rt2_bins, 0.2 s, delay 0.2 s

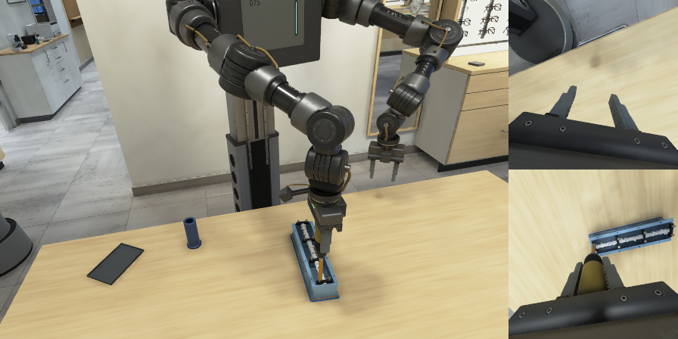R 646 -155 199, 0 0 -100, -95 31 0, 35. L 402 267 115, 0 0 -100, 73 68 0, 60. Base. Camera 1123 -507 744, -80 32 -51, 41 91 -7

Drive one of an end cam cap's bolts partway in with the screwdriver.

0 130 130 131 128 128 128 198 128 128 128 128 128 128 115 128 128 128
